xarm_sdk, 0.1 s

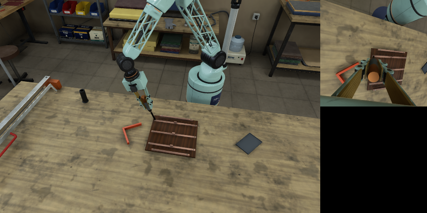R 32 -614 157, 22 23 -95, 73 60 32, 30. Base. Camera 856 -1169 1120, -56 45 -70, 63 78 0
arm.set_servo_cartesian([32.3, -613.7, 156.9, 161.4, -2.0, 129.9])
arm.set_gripper_position(144)
base.move(0.0, 0.0, 0.0)

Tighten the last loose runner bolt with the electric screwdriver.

arm.set_servo_cartesian([33.5, -612.1, 154.9, 161.5, -2.0, 129.9])
arm.set_gripper_position(2)
